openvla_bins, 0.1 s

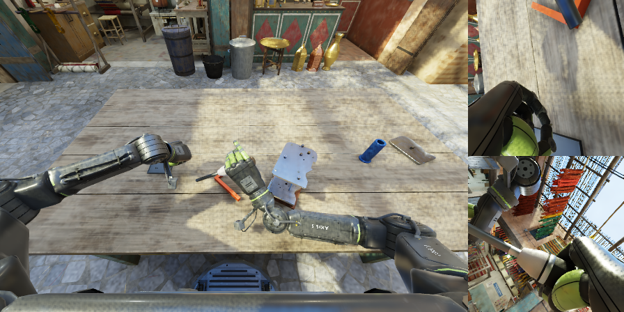R -9 1 530, -26 -63 73, -55 -52 -65, 0, tips 15 43 122, 21 49 125, 4 44 121, -12 47 122, -27 89 109. L -224 29 647, -49 34 80, -74 32 -59, 0, tips 18 -39 106, 20 -51 108, 6 -45 63, -10 -43 56, -22 -41 51. Base. Head 0 50. Camera 573, 0 -64 -77

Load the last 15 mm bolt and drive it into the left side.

128 128 128 128 128 128 0 128 128 128 128 128 128 128 128 128 128 128 128 128 128 128 129 129 127 128 131 134 0 128 128 128 128 128 128 128 128 128 128 128 128 128 128 128 128 128 128 128 128
